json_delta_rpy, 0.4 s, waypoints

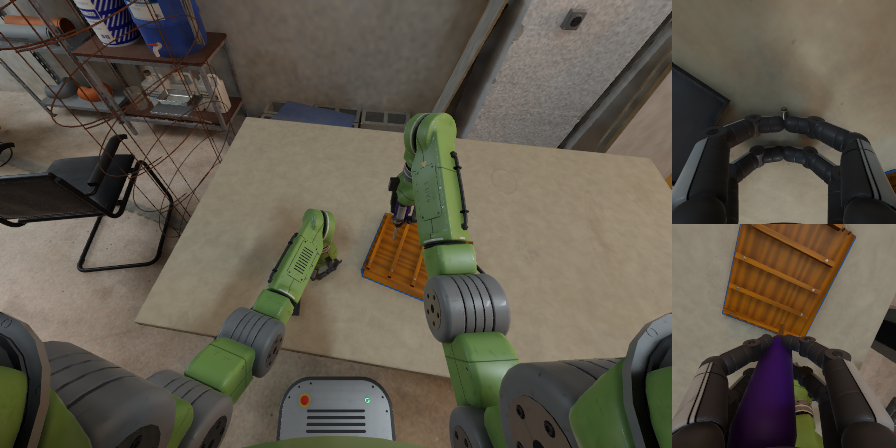R 529 -172 1001, -2 2 -100, -100 0 2, 8, tips 19 -19 145, 18 5 145, -18 6 145, -18 -20 145. L 487 41 757, -3 -2 -100, 59 -81 0, 0, tips 19 7 129, 18 -7 129, -18 -6 130, -18 6 130. Base. Head 0 56. Camera 105 -1 1594, 56 0 -83, 0 -100 0

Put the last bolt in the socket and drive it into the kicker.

{"right": {"position": {"x": 0.0, "y": 0.1, "z": 1.3}, "rotation": {"roll": 0.0, "pitch": -0.1, "yaw": 0.0}, "grip": 0.00, "thumb": {"thumb_x": -2.6, "thumb_y": 15.3, "thumb_z": -6.2}, "index": {"index_x": 7.0, "index_y": -26.0, "index_z": -17.0}, "middle": {"middle_x": 7.0, "middle_y": -22.0, "middle_z": -13.0}, "ring": {"ring_x": 7.0, "ring_y": 26.9, "ring_z": -13.0}}, "left": {"position": {"x": -1.2, "y": 0.6, "z": -0.4}, "rotation": {"roll": 0.0, "pitch": 0.3, "yaw": 0.0}, "thumb": {"thumb_x": 0.0, "thumb_y": -2.2, "thumb_z": -0.8}, "index": {"index_x": 0.0, "index_y": 3.5, "index_z": -1.6}, "middle": {"middle_x": 0.0, "middle_y": 5.3, "middle_z": -2.9}, "ring": {"ring_x": 0.0, "ring_y": -5.4, "ring_z": -2.9}}, "base": {"forward": -0.1, "left": -0.1, "turn_left": 0.0}}
